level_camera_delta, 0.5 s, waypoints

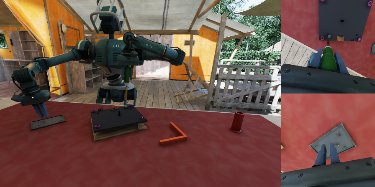R -493 311 604, 16 98 9, -96 18 -23, 12. L -76 136 736, -6 100 -1, -97 -6 -23, 34. Base. Camera 370, 1 30 95, 100 -2 0

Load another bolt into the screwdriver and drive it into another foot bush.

R480520468485451515500 L523517501502500493466 B500500500
